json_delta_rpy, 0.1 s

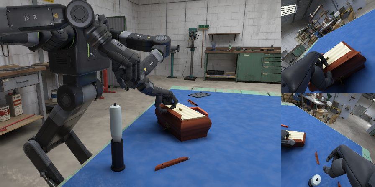R 388 -332 282, -5 25 -97, 98 18 -1, 7, tips 15 31 124, 15 63 126, 6 43 74, -10 40 66, -21 39 59. L 431 8 95, 22 17 -96, -72 -64 -28, 8, tips 18 -31 107, 18 -62 108, 6 -45 62, -10 -43 56, -22 -42 51. Base. Camera 639 -885 401, -35 91 -24, 93 36 -1

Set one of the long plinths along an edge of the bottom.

{"left": {"position": {"x": 0.3, "y": -0.1, "z": -1.3}, "rotation": {"roll": -0.4, "pitch": 0.0, "yaw": 0.0}, "grip": 0.00}}
